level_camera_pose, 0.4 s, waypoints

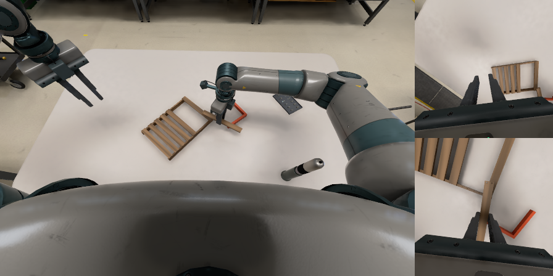R 65 628 389, 0 100 -1, 51 1 86, 24. L -390 414 337, 0 100 0, 68 0 73, 28. Base. Camera 706, 0 91 42, 100 0 0
R516657347500600499551501586024 L403603334500600500568500573028 B500500500

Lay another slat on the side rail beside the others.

R480657357500600500565500576023
